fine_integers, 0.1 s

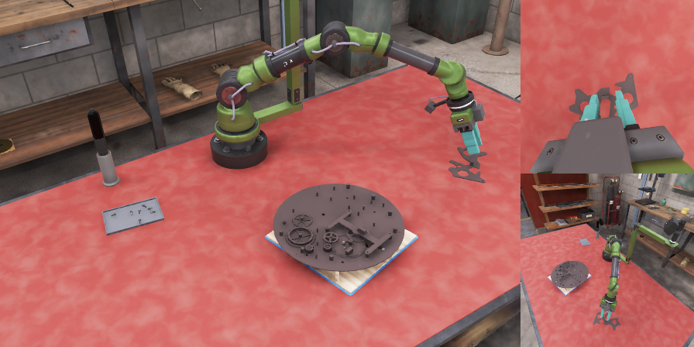R 429 499 68, 33 22 -92, 56 -83 0, 31. Camera 1238 -579 917, -72 37 -59, 50 87 -6
42898,49933,6827,-28364,-8609,-5937,3082

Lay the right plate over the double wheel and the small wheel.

42795,50766,5319,-28190,-8661,-6134,3082
